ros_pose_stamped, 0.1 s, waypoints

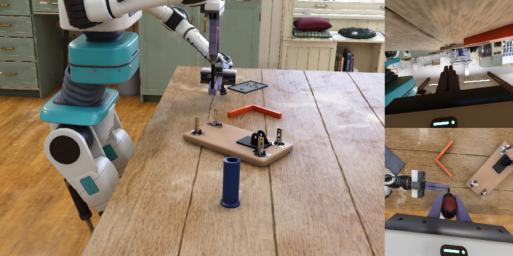R 393 60 234, 1 0 -100, -8 -100 0, 33. L 391 70 87, -9 -99 -9, 100 -9 0, 3. Base. Camera 485 -1640 619, -9 93 -36, 100 10 1
right_pose: {position: {x: 0.3935, y: 0.0596, z: 0.2339}, orientation: {x: -0.999, y: 0.041, z: -0.004, w: 0.000}}
right_gripper: {position: 0.0327}
left_pose: {position: {x: 0.3914, y: 0.0703, z: 0.0872}, orientation: {x: 0.545, y: 0.500, z: -0.498, w: 0.453}}
left_gripper: {position: 0.0028}
base: {forward: 0.0000, left: 0.0000, turn_left: 0.000}

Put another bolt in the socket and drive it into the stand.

right_pose: {position: {x: 0.3937, y: 0.0593, z: 0.2370}, orientation: {x: -0.999, y: 0.038, z: -0.004, w: -0.001}}
right_gripper: {position: 0.0000}
left_pose: {position: {x: 0.3910, y: 0.0702, z: 0.0885}, orientation: {x: 0.544, y: 0.498, z: -0.499, w: 0.455}}
left_gripper: {position: 0.0054}
base: {forward: -0.0005, left: 0.0000, turn_left: 0.000}
